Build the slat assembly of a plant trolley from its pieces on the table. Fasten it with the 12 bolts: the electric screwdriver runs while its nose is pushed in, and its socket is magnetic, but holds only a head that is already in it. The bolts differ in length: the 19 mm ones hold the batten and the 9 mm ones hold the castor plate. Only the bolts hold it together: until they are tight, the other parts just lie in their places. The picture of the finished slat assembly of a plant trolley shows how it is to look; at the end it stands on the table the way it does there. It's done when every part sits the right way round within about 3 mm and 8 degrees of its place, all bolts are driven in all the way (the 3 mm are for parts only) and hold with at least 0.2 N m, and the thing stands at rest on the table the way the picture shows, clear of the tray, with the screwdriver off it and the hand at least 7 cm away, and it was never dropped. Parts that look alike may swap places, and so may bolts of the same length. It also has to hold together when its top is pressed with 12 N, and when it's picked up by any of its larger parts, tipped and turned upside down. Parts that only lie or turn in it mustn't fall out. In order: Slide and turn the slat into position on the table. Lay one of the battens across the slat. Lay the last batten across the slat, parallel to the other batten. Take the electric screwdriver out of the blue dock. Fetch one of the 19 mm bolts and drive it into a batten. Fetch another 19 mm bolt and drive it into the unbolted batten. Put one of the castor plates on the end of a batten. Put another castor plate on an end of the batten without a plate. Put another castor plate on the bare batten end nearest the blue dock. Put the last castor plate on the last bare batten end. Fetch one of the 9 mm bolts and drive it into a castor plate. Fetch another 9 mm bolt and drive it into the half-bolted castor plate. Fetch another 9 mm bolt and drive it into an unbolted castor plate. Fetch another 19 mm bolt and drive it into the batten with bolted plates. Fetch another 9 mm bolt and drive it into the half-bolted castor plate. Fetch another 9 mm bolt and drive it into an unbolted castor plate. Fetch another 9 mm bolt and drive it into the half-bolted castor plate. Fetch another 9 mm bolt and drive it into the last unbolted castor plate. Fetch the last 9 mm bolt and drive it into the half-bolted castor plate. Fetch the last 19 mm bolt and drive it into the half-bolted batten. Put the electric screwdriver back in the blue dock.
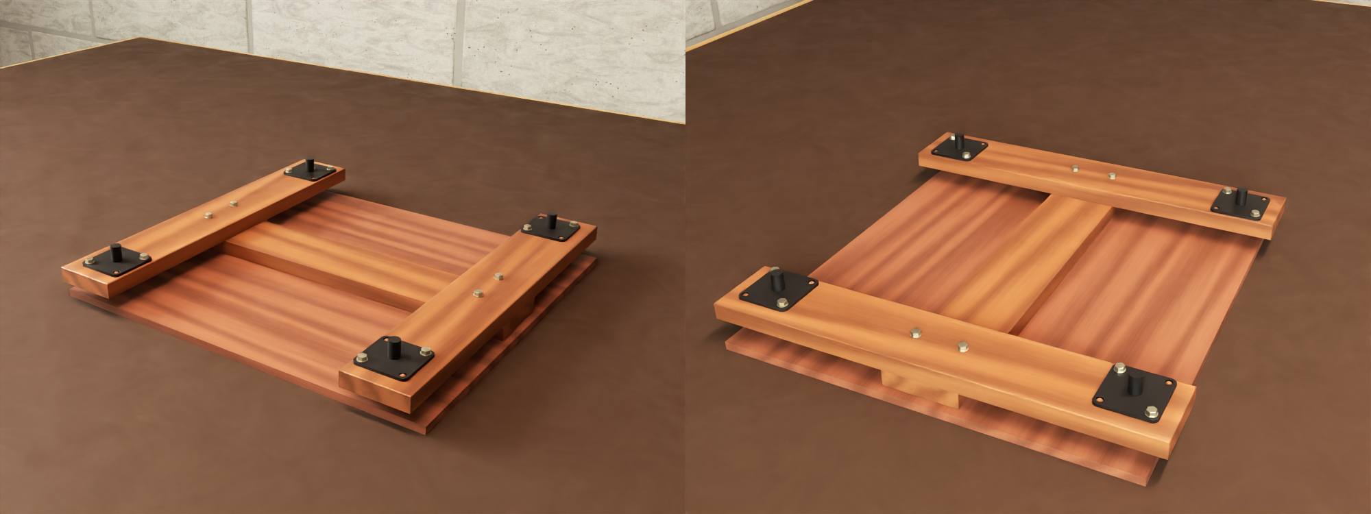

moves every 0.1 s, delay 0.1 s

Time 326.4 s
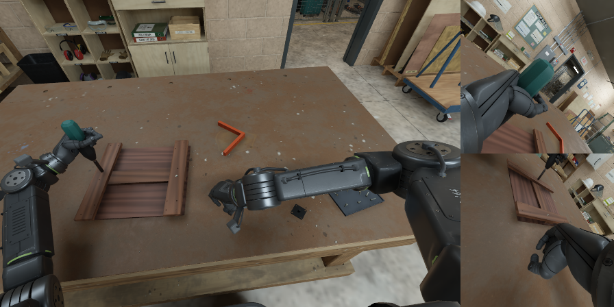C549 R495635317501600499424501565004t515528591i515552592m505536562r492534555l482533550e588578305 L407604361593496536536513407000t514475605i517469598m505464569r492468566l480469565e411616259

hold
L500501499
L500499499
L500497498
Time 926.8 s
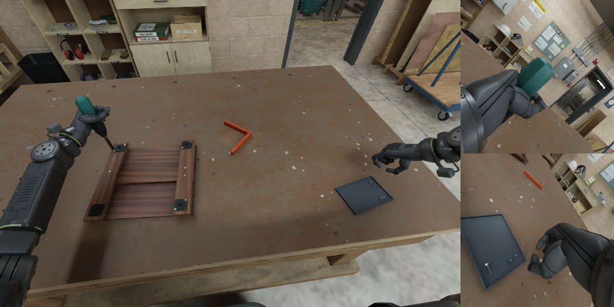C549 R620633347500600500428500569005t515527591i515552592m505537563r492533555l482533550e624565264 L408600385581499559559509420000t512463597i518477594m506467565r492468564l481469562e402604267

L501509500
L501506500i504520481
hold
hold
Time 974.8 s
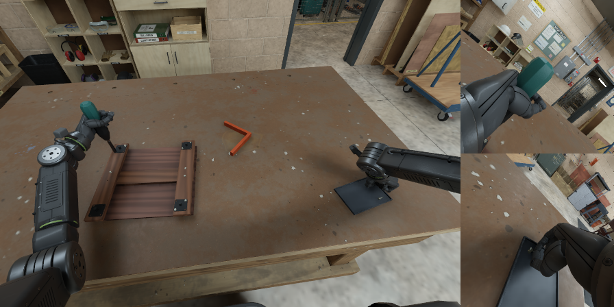C549 R619650343500600500599500514000t515535589i516545591m506537556r491535549l482534545e618565280 L408605386581501559559509420000t512463597i518477595m506467565r492468564l481469562e417611273

hold
Re500508497
Li504517484
hold
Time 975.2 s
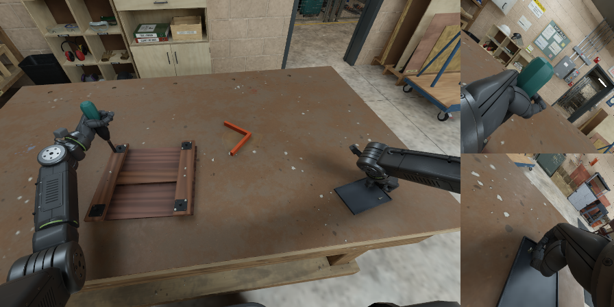C549 R619650343500600500599500515000t515535589i516545591m506537556r491535549l482534545e618565279 L408605386581501559559509420000t512463597i518477594m506467565r492468564l481469562e417611273

R499497500500501500500t500502499
R498493499501503500500
R497491498501509500500
R497493497501515500500e496497508
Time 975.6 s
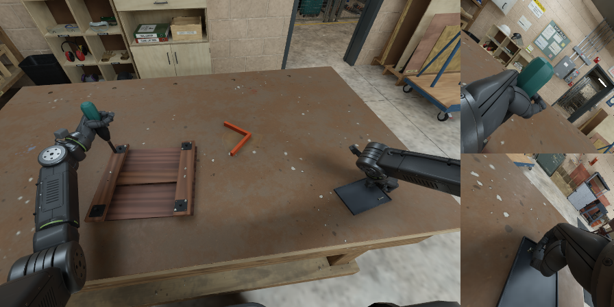C549 R619650343500600500599500514000t515535589i516545591m506537556r491535549l482534545e618567278 L408605386581501559559509420000t512463597i518477594m506467565r492468564l481469562e417611273

R497496496500520500500e492492516
R498498496500523499500e489487522 Lt511481491
R499498497500522499500e488486523
R500498497500519499500e489488519 Li503517485
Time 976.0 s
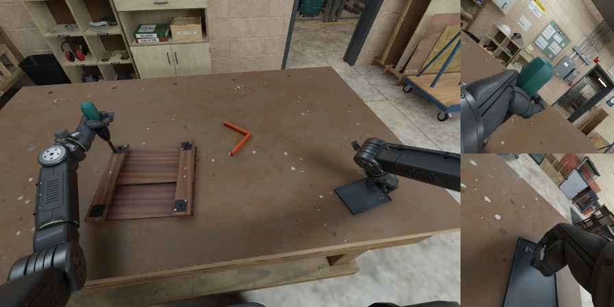C549 R618649341499600500600501495000t515535589i516545591m506537556r491535549l482534545e616565282 L408605386581501559559509420000t512463597i518477594m506467565r492468564l481469562e417611273

R500500498499514499500
R499505498
R499506499t500501500i500499500r500500501 Lt511482492i504519482
R498505499500501500500t500497500i500502500m500500502r500499502l501499502
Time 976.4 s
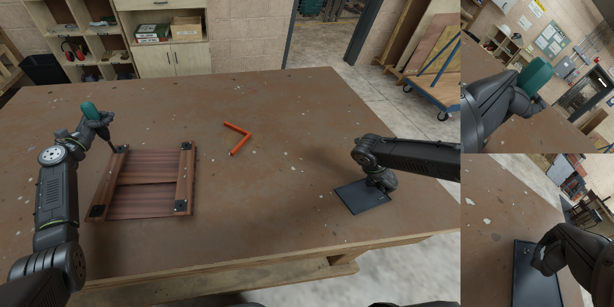C549 R619650341500600500598500478000t515535589i516545591m506537556r491535549l482534545e613562287 L408605386581501559559509420000t511462596i518476596m506467565r492468564l481469562e417611273

Rt500494501i499506501m500500504r500499504l500499503
Rt500493501i499506501
Rr500500503l500500502
Rm500500502
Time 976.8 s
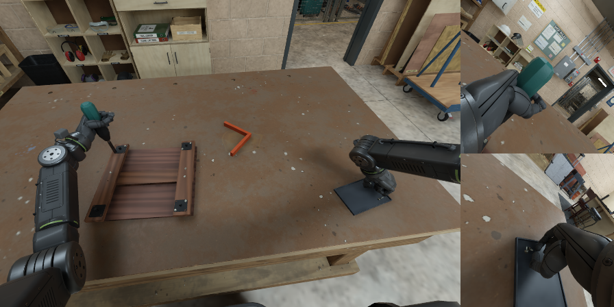C549 R618651341500600500597500477000t515530590i515549592m506537559r491534553l482533548e613563287 L408605386581501559559509420000t511463597i518477595m506467565r492468564l481469562e417611273

Ri500501500r500500502l500500501 Li504518483
Rm500500502l500500501
hold
hold
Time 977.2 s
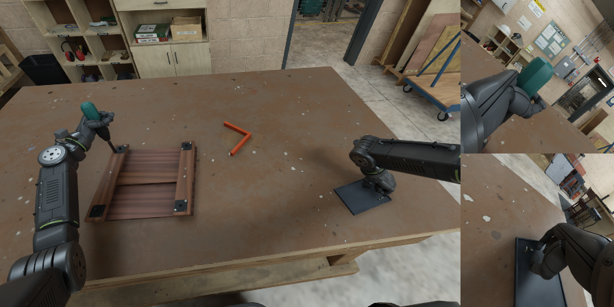C549 R618651341500600500597500477004t514528590i515551592m506536561r491534555l482533549e613563287 L408605386581501559559509420000t512463597i518477595m506467565r492468564l481469562e417611273

R500495500
R500488499e502491499
R500485500500497500500
R499487500500493500500
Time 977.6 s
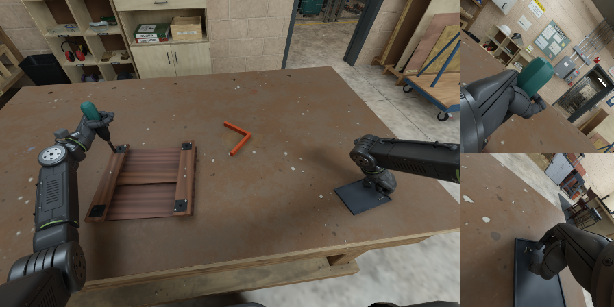C549 R618650340500600500597500477004t514527591i515552592m506537562r491534555l482533549e613562287 L408605386581501559559509420000t512463597i518477595m506467565r492468564l481469562e417611273

R498492500500487500500
R498496501500481500500 Li504517484
R498498501500478500500
R499498501500476500500
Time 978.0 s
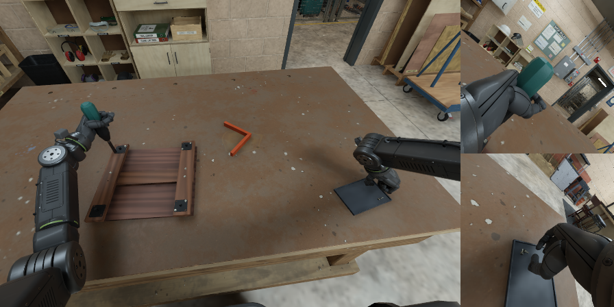C549 R618647341500600500599500488004t514527591i515552592m506537562r491534555l482533549e615560285 L408605386581501559559509420000t512463597i518477594m506467565r492468564l481469562e417611273

R499498501500475500500
R499498501500475500500
R499499501500475500500
R499499501500475500500
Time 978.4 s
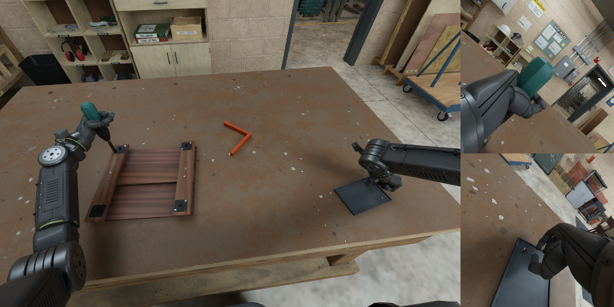C549 R618647341500600500599500515004t514527591i515552592m506537562r491534555l482533549e618559280 L408605386581501559559509420000t512463597i518477594m506467565r492468564l481469562e417611273

R499499501501474500500 Lt511481491
R499499501501474500500
R499498501501475500500e509503480 Li503517485
R499498501500475500500
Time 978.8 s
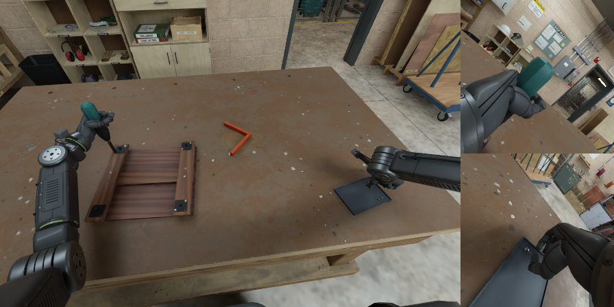C549 R618647342500600500591500541004t514527591i515552592m506537562r491534555l482533549e621559274 L408605386581501559559509420000t512463597i518477594m506467565r492468564l481469562e417611273

R500499501500475500500 L499504499
R500499501500475500500 Lt511482492i504519482
R500499501501475500500 L499505499
R500499501501475500500
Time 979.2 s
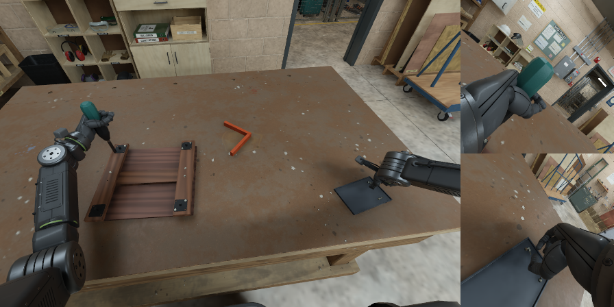C549 R618646342500600500576500565004t514527591i515552592m506537562r491534555l482533549e623559269 L408605386581501559559509420000t511462597i518476595m506467565r492468564l481469562e417611273

R499499501501475500500
R499499501500474500500
R499499501500475500500
R500499501500475500500 Li504518483
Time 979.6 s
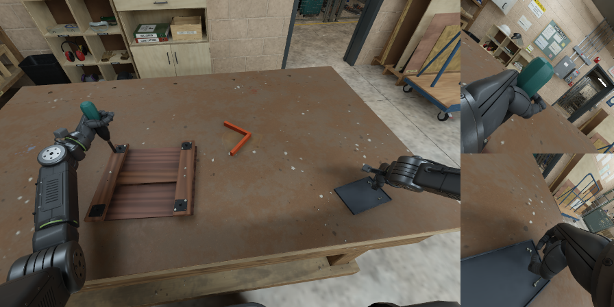C549 R618646343500600500556500583004t514527591i515552592m506537562r491534555l482533549e625559264 L408605386581501559559509420000t511463597i518477595m506467565r492468564l481469562e417611273

R499499501500475500500
R499498501500475500500
R499498501500475500500
R499498501500475500500
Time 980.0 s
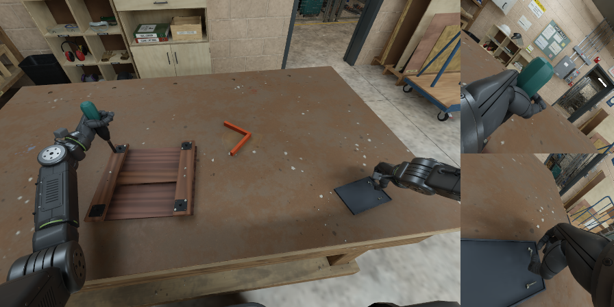C549 R618646343500600500531500595004t514527591i515552592m506537562r491534555l482533549e626558261 L408605386581501559559509420000t512463597i518477595m506467565r492468564l481469562e417611273

R500499501501474500500
R500499501501474500500
R500498501501475500500
R500498502501475500500
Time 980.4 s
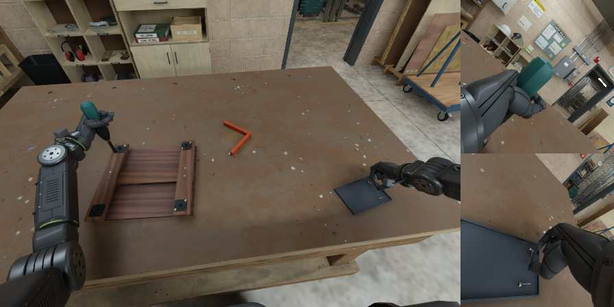C549 R618646343500600499504501600004t514527591i515552592m506537562r491534555l482533549e626558260 L408605386581501559559509420000t512463597i518477595m506467565r492468564l481469562e417611273

R499498502501475500500 Li504517484
R499498502501474500500
R498498502501474500500
R498498502500474500500
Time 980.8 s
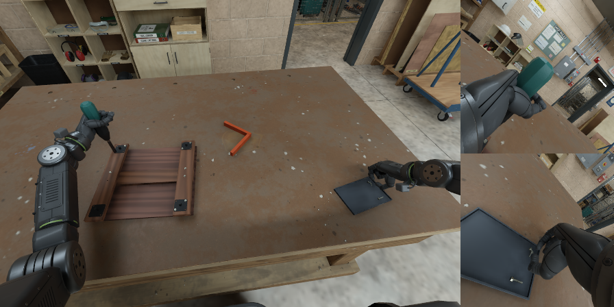C549 R619646344500600500477500597004t514527591i515552592m506537562r491534555l482533549e625558261 L408605386581501559559509420000t512463597i518477594m506467565r492468564l481469562e417611273

R498498502501474500500
R498498502501474500500
R498498502501474500500
R499498502501475500500
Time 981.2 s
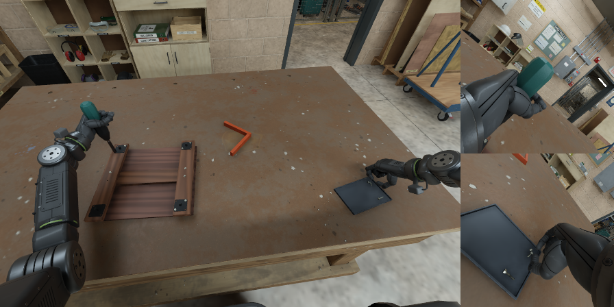C549 R619646344500600500451500587004t514527591i515552592m506537562r491534555l482533549e624560265 L408605386581501559559509420000t512463597i518477594m506467565r492468564l481469562e417611273

R499498502500475501500 Lt511481491
R499498501500475501500 Li503517485
R499498501500474500500
R498498501500474500500
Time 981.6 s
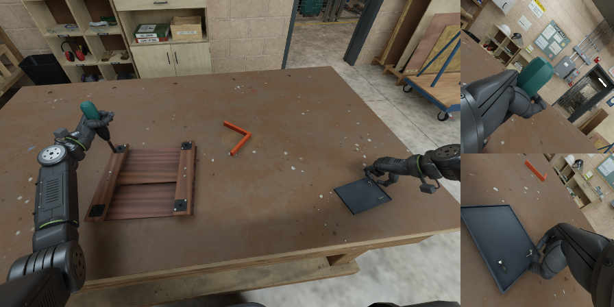C549 R619646345499600500429499571004t514527591i515552592m506537562r491534555l482533549e622562270 L408605386581501559559509420000t512463597i518477594m506467565r492468564l481469562e417611273

R499498501500475500500 Lt511482492i504519482
R498498501500475500500
R499499501500476500500
R499499501500477499500
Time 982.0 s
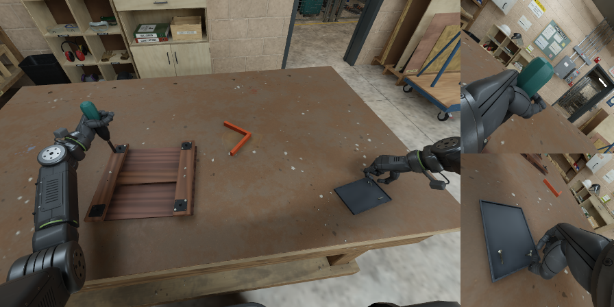C549 R619645345499600500412499548004t514527591i515552592m506537562r491534555l482533549e619565276 L408605386581501559559509420000t511463597i518477595m506467565r492468564l481469562e417611273

R499500500500481499500
R499499500500485499500
R499499500 Li504518483
R499499500500495500500
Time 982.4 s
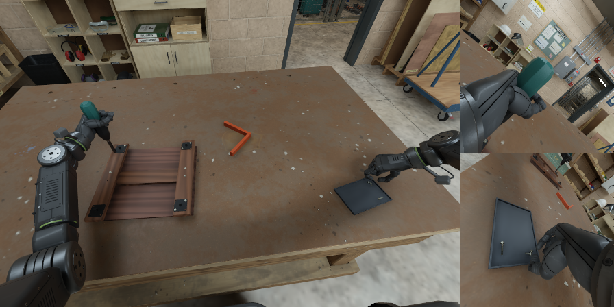C549 R619645345499600501404499528004t514528591i515552592m506537562r491534555l482533549e615568282 L408605386581501559559509420000t512463597i518477595m506467565r492468564l481469562e417611273

hold
hold
hold
hold
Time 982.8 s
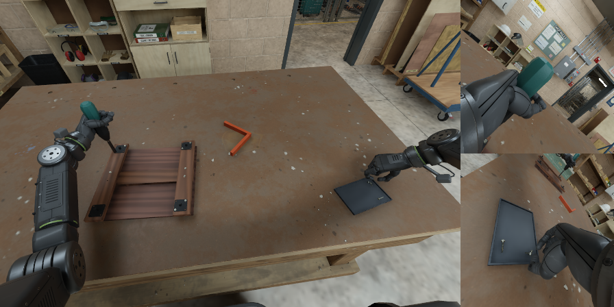C549 R619645345499600501403499523004t514528591i515552592m506537562r491534555l482533549e614569283 L408605386581501559559509420000t512463597i518477595m506467565r492468564l481469562e417611273

hold
hold
hold
Li504517484
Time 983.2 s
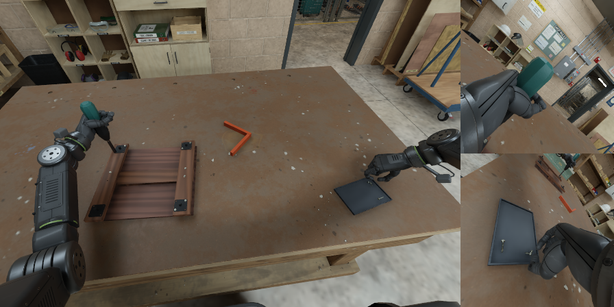C549 R619645345499600500403499523004t514528591i515552592m506537562r491534555l482533549e614569284 L408605386581501559559509420000t512463597i518477594m506467565r492468564l481469562e417611273

hold
hold
hold
hold
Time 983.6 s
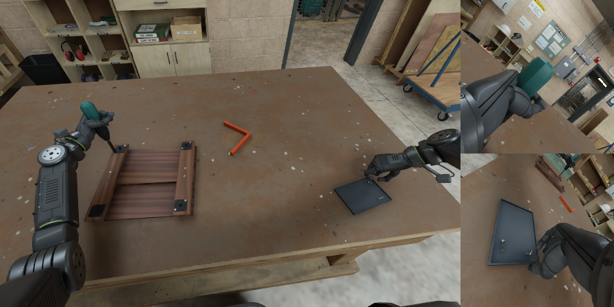C549 R619645345499600500403499523004t514528591i515552592m506537562r491534555l482533549e614569284 L408605386581501559559509420000t512463597i518477594m506467565r492468564l481469562e417611273

hold
R499498500500501500500 Lt511481491
R499496501500504500500
R499493501500508500500
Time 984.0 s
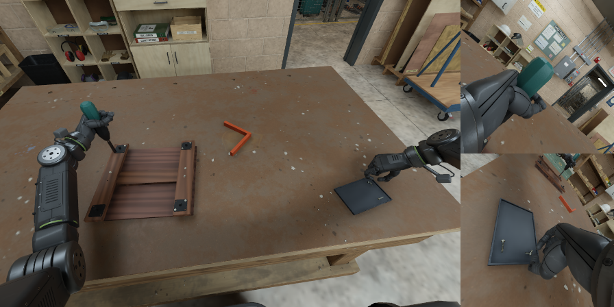C549 R619645345499600500403499523004t514528591i515552592m506537562r491534555l482533549e614569283 L408605386581501559559509420000t512463597i518477594m506467565r492468564l481469562e417611273

R500490502500512499500 Li503517485
R500487502500516499500
R500485502500519500500
R500484502500521500500 Lt511482492i504519482
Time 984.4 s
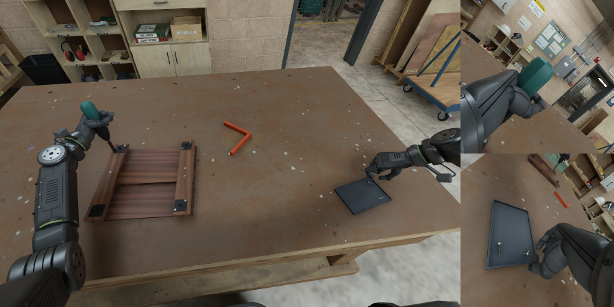C549 R619643346500600500406500534004t514528591i515552592m506537562r491534555l482533549e617566280 L408605386581501559559509420000t511462597i518476595m506467565r492468564l481469562e417611273

R500483502500522500500
R499483503500522500500
R499484503500520500500
R499486503500517501500
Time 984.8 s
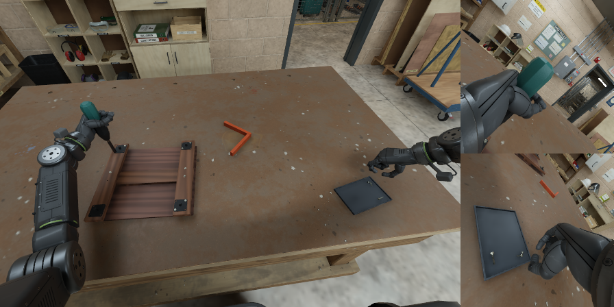C549 R620638347500600500416500555004t514528591i515552592m506537562r491534555l482533549e621562273 L408605386581501559559509420000t511463597i518477595m506467565r492468564l481469562e417611273

R499489502500513501500
R499492501501509500500 Li504518483
hold
hold
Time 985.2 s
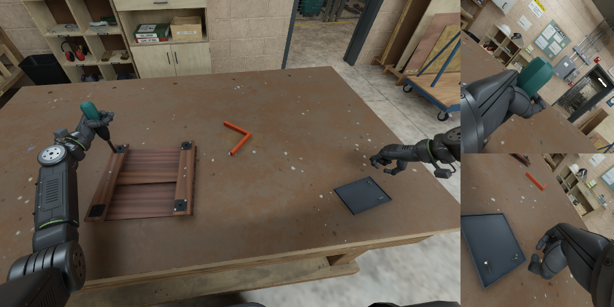C549 R620635348499600500426499568004t514528591i515552592m506537562r491534555l482533549e623560269 L408605386581501559559509420000t512463597i518477595m506467565r492468564l481469562e417611273

R499499500500501500500
hold
hold
hold
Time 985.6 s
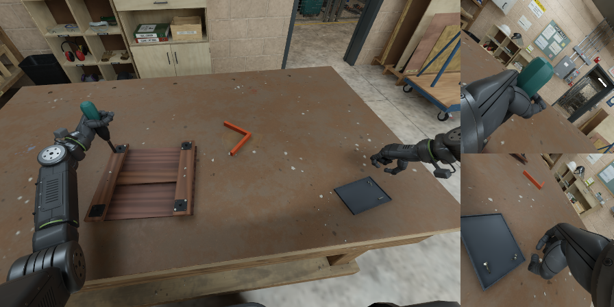C549 R620634348499600500428499569004t514528591i515552592m506537562r491534555l482533549e623560268 L408605386581501559559509420000t512463597i518477595m506467565r492468564l481469562e417611273

hold
hold
Li504517484
hold
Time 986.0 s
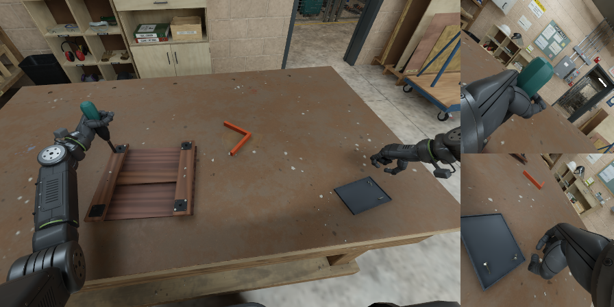C549 R620634348499600500428499569004t514528591i515552592m506537562r491534555l482533549e623560268 L408605386581501559559509420000t512463597i518477594m506467565r492468564l481469562e417611273

hold
hold
hold
hold
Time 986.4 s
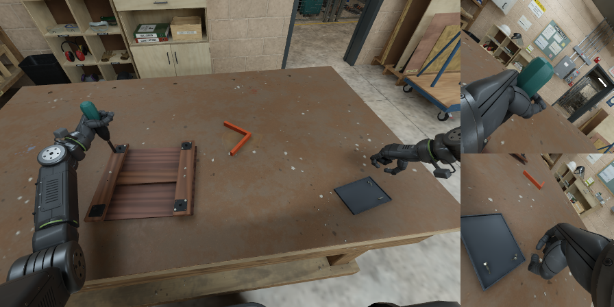C549 R620634348499600500428499569004t514528591i515552592m506537562r491534555l482533549e623560268 L408605386581501559559509420000t512463597i518477594m506467565r492468564l481469562e417611273

hold
Lt511481491
hold
Li503517485
